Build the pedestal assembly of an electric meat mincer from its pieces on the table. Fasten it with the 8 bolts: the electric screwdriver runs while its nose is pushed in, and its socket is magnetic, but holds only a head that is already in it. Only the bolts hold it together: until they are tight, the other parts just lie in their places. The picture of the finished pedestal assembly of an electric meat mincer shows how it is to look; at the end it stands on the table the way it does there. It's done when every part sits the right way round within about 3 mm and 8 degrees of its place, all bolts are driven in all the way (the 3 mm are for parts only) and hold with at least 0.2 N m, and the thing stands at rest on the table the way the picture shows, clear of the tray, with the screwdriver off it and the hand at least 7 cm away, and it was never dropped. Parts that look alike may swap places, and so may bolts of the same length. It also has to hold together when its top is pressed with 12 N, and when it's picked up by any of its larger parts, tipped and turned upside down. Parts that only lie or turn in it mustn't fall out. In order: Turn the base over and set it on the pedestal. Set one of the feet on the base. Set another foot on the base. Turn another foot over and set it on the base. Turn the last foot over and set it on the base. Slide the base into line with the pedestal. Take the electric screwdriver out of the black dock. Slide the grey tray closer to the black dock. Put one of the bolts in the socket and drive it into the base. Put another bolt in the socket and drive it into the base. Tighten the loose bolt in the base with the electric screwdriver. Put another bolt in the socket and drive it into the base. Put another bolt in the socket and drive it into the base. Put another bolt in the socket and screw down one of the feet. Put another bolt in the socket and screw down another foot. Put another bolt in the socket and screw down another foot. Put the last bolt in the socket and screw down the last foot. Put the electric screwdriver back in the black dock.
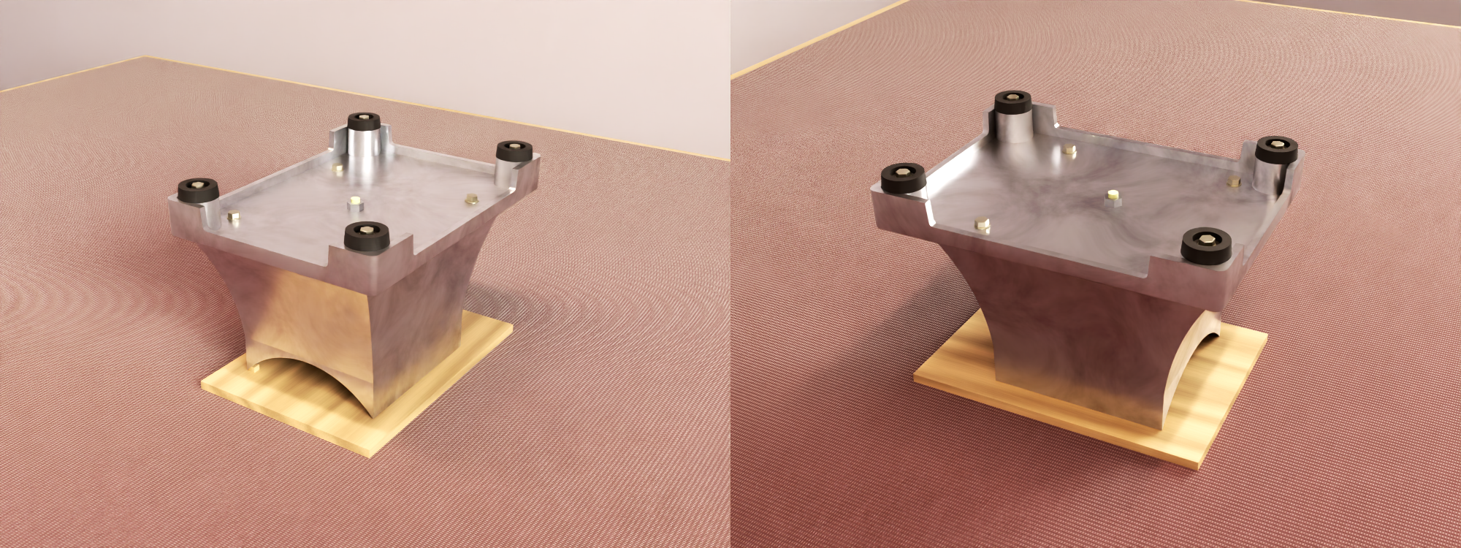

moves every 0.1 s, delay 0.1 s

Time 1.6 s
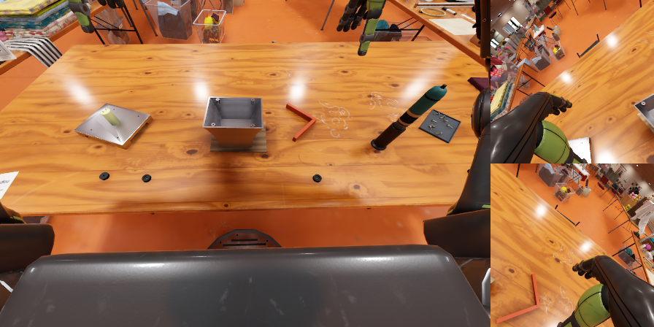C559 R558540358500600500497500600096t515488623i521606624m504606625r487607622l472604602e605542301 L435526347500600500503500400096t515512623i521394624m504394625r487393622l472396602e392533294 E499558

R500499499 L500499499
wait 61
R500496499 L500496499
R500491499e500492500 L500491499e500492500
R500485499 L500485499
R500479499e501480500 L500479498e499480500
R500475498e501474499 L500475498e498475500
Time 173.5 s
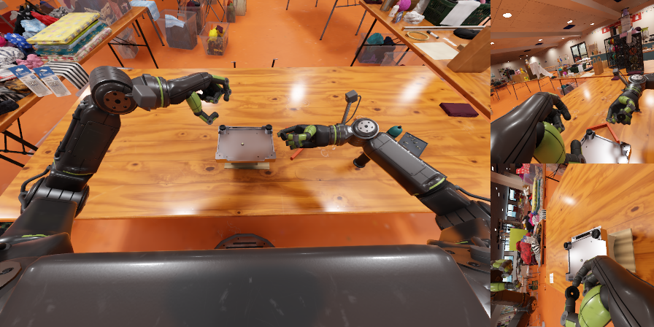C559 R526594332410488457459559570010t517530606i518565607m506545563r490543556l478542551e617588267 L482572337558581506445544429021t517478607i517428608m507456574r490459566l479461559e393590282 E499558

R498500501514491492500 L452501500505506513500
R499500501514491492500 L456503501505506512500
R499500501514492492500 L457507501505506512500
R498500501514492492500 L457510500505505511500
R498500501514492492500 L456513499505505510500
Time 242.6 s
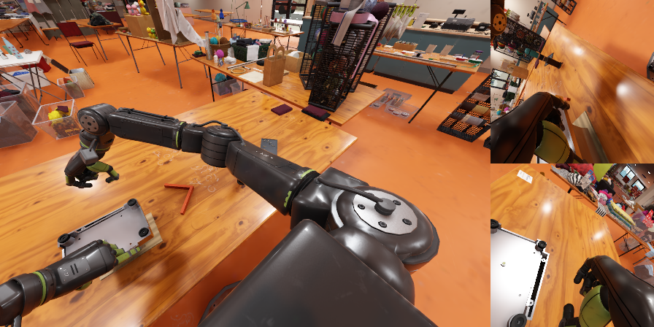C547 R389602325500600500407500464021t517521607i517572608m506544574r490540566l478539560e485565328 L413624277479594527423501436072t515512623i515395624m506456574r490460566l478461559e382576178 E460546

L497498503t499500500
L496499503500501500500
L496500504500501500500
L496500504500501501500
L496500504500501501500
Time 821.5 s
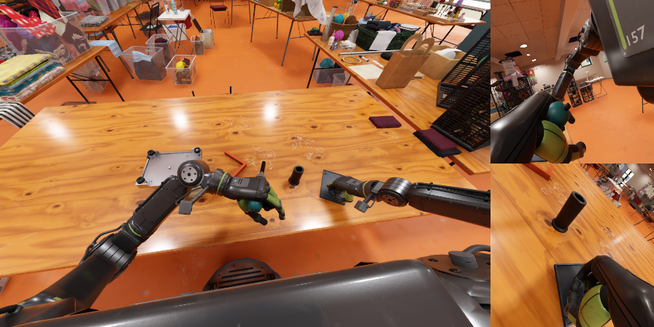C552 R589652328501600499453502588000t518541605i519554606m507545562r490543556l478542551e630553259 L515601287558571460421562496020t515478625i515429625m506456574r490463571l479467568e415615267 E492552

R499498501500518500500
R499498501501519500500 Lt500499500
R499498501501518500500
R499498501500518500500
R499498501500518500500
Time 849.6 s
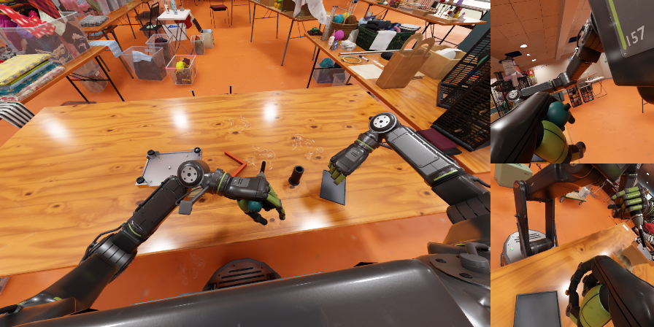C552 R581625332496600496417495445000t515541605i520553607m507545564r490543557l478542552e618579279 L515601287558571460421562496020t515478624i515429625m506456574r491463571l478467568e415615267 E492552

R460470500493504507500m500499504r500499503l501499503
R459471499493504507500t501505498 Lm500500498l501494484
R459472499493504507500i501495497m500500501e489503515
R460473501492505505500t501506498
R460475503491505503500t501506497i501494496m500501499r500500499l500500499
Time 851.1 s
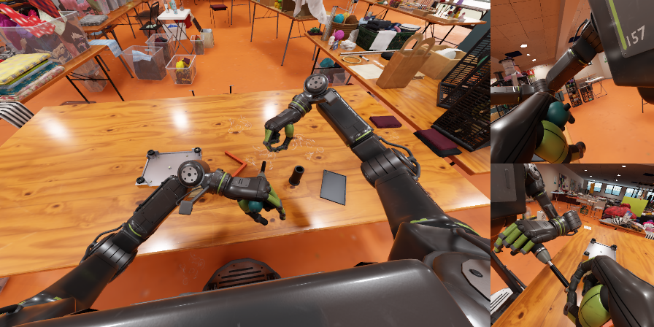C552 R522598339494586449403483483000t519541606i521554608m507545564r490542557l478541552e585581310 L516600287558571460421562496020t515478624i515429625m507456574r490463571l479467568e416615267 E492552

R491514510494507485500r500500499l501500499 Lm499500498
R494516510494506484500
R496516508495506484500
R496516507495506484500
R496516507495506484500m500501499 Lt500498499r500495489
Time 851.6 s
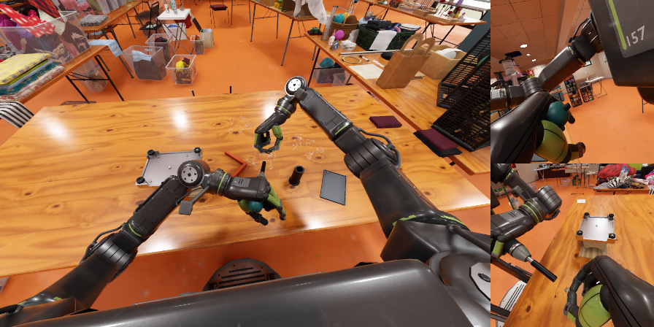C552 R518605344511577438401511496000t519541606i519554608m507545563r490543556l478541551e575578315 L516600287558571460421562496020t514478625i515429625m506456574r490463571l479467568e416615267 E492552

R495511500496505487500e490494505
R496503488498503492500 Lm500500498
R497497482499502496500
R498495483500501499500
R499495488 Lt501500500
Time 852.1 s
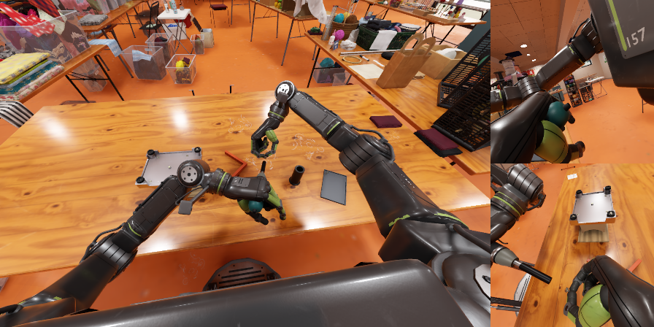C552 R517609342521570431405531502000t519541606i519554608m507546563r490543556l479541551e573577316 L516600287558571460421562496019t514477624i515429625m506456574r491463571l479467568e416615267 E492552

Ri503488491
Lm501500498
R499499499
Lt500501500
hold
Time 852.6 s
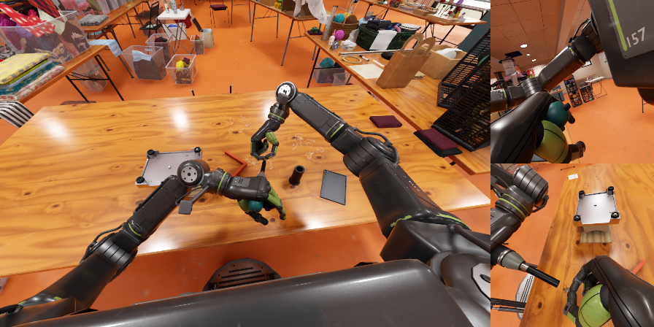C552 R517608339521570432405531502000t519541606i519554608m507546563r490543556l479541551e575578315 L516600287558571460422562496019t515477624i515429625m507456574r491463571l479467568e416615267 E492552

Rt501511494 Lm500500498l500494485
hold
hold
Lm499500498
hold
Lt500499500
Ll501494484
Lr499495489
hold
hold
Lm500500498
hold
Rt501510494 Lm501500498
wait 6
Ri503488490 Lm499500499
hold
hold
Lm500500498
hold
hold
Ll500494485
Rt500510495
R499498498
R498496495
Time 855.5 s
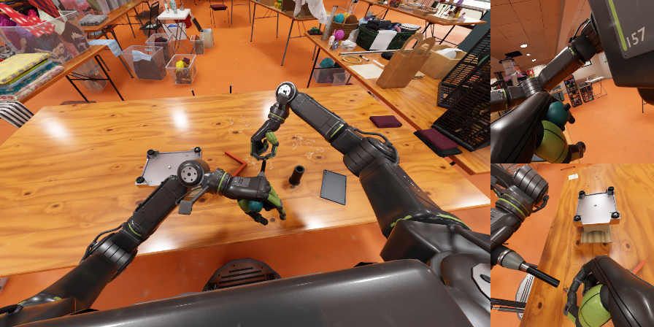C552 R517608339521570432405530502000t519541606i519554608m507546563r490543556l479541551e575578315 L516600287558571460421562496020t515478624i515429625m506456575r490463571l478467568e416615267 E492552

R497494493
R498494494
R498496495i503487490 Lr500495489
Ll501494484
R499498497 Lm501500498
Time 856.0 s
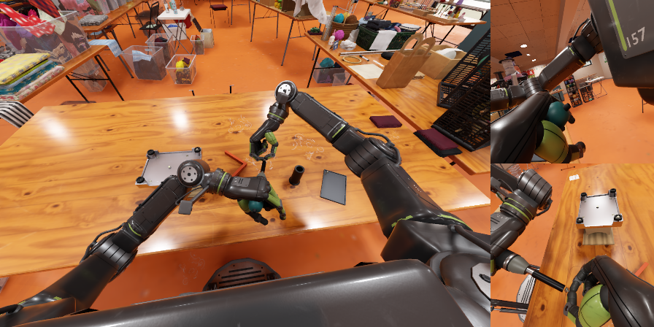C552 R515607337521570432405531502000t519541606i519554608m507546563r490543556l479541551e576578315 L516600287558571460421562496020t515478624i515429625m506456575r491463571l478467568e416615267 E492552

R499498497
R498499497
R498500497
R498501497
R499501497 Lm500500498
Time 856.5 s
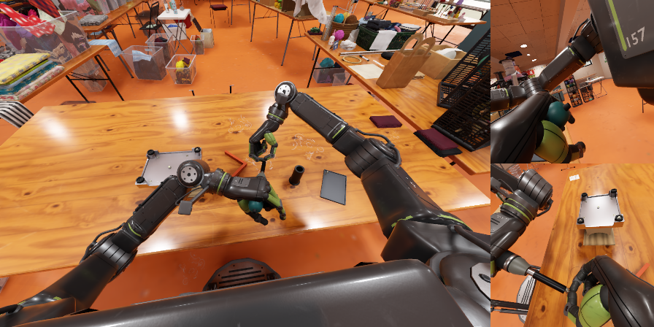C552 R515607336521570432405530502000t518541606i519554608m507546563r490543556l479541551e577578315 L516600287558571461421562496020t515478624i515429625m507456574r491463571l479467568e416615267 E492552

R499500496
R499500496 Lm499500498
R499500498501501501500
R500499498503502503500
R500499498504503507500 Lm500499498
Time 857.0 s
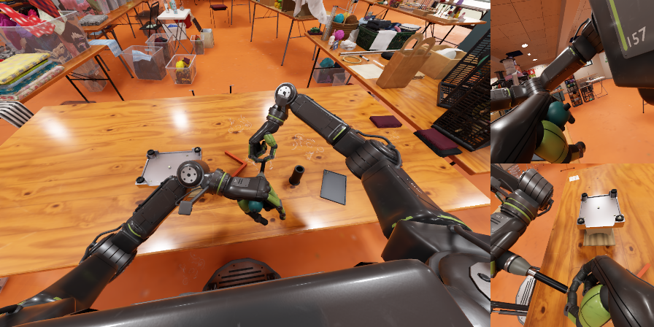C552 R515607336520570432405530503000t518541606i519554608m507546563r490543556l479541551e577579314 L516600287558571460421562495020t515477624i515429625m506457574r491463571l479467568e416615267 E492552

R500499498506505511500
R501498499507507514500 Lt499500499
R502497499508507516500
R501497499508508516500 Lm500500498
R501498499506508516500 Lt500501500
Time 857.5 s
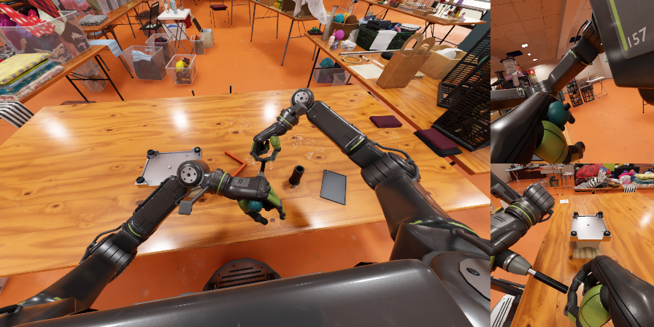C552 R514607336494580441401505516000t518541606i519554608m507546563r490543556l479541551e587584308 L516600287558571460421562495020t514477624i515429625m506456574r491463571l479467568e416615267 E492552

R501498498505508516500
R500499498505507517500 Lt500500501r499495489
R500500497504506517500t501509496
R500500497503506517500
R500499497503506517500 Lt501500500
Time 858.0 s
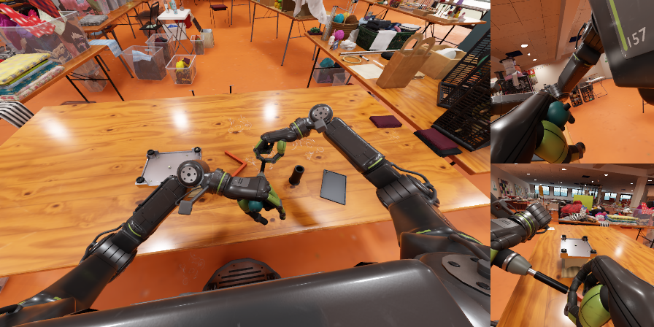C552 R514607336465579450407476527000t518541606i519554608m507546563r490543556l479541551e596591297 L516600287558571460421562495021t514478624i515429625m506456574r490463571l479467568e416615267 E492552

R500500498504506517500i503487489
R500500498504506517500
R500500498503506517500 Lt500499500
R499500498503506517500
R499500498504507517500
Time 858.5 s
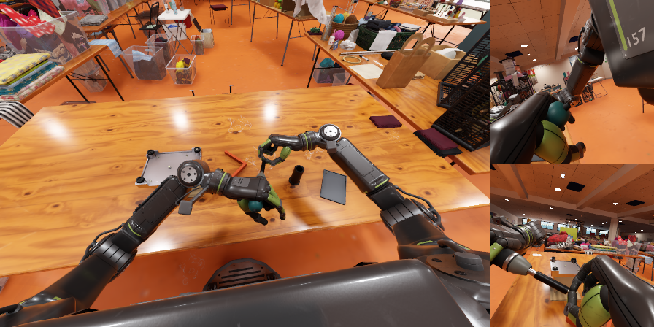C552 R513606336433564462425444535000t518541606i519554608m507546563r490543556l479541551e599600285 L516600287558571460421562496020t515478624i515429625m506456574r490463571l479467568e416615267 E492552

R499500498504507517500e493517479
R499500497503506516500 Ll501494485
R500500498503505514500
hold
hold
